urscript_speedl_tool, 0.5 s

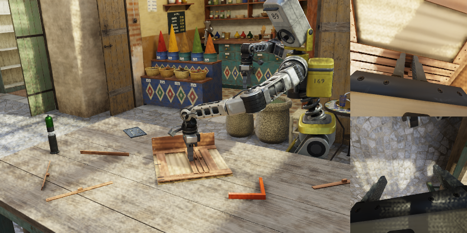R 399 456 1974, 0 100 -1, -38 -1 -92, 110. L 30 644 1400, -1 100 1, -14 -1 99, 17. Base. Camera 677, -2 30 95, 100 6 0

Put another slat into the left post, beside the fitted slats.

speedl(in_tool([0.000, 0.000, 0.000, 0.00, 0.00, 0.00]), a=5) # right
rq_move(0) # right
speedl(in_tool([-0.001, -0.010, -0.004, 0.00, 0.00, 0.00]), a=5) # left
rq_move(181) # left
set_base([0.000, 0.000, 0.000])
